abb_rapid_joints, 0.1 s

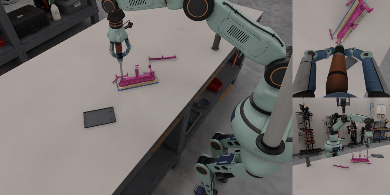R joints -14 47 49 -3 75 -135, 624 160 208, -1 -1 -100, -86 51 0, 22, tips 0 -25 144, 14 7 142, -14 7 142. Torso joints 253. Base. Camera -13 787 836, 42 -55 -73, -80 -60 -1
MoveAbsJ [-14.5,47.2,49.4,-2.7,74.9,-134.6], vmax, fine, tool0;
g_MoveTo 22.1;
Set_thumb [0.0,-25.2,144.4];
Set_index [14.1,7.3,142.4];
Set_middle [-14.2,7.4,142.1];
Set_torso [253.0];
Set_base [0.0,0.0,0.0];

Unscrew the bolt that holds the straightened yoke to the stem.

MoveAbsJ [-14.5,47.1,49.6,-2.9,74.8,-134.5], vmax, fine, tool0;
g_MoveTo 7.1;
Set_thumb [1.0,3.7,128.4];
Set_index [-6.8,-10.9,124.4];
Set_middle [4.7,-7.6,127.2];
